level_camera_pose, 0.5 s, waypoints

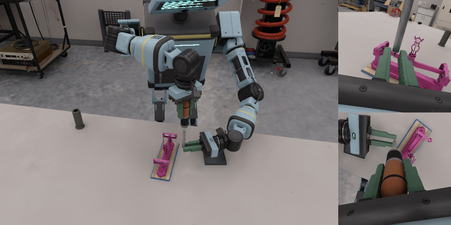R 56 575 764, 1 100 0, -84 0 -55, 30. L 66 748 764, -98 0 -18, -18 0 98, 14. Base. Camera 861, 0 60 80, 100 0 0
R514644441501600500416500445030 L517687441402500482482500598014 B500500500

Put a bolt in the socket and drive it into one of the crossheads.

R514643441501600500416500445000 L518687441
